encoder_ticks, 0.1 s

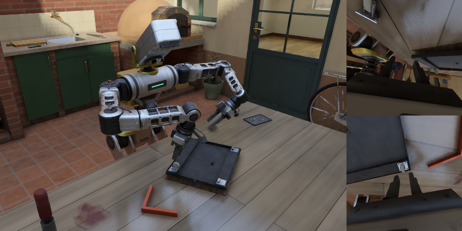R joints 91 34 -89 97 -80 104 -139, 407 -150 118, -23 -11 -97, 40 -92 1, 26. L joints 78 82 -93 115 -46 76 84, 277 227 94, -36 -69 -63, 89 -46 -1, 48. Torso joints 314. Base. Camera 1088 -810 748, -66 62 -43, 68 73 1
3080,2438,1041,3152,1138,3227,464,26,2932,2978,986,3360,1527,2917,3006,48,314,0,0,2048

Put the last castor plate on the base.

3080,2438,1041,3152,1138,3227,464,26,2923,3019,986,3385,1455,3001,2912,48,314,0,0,2048
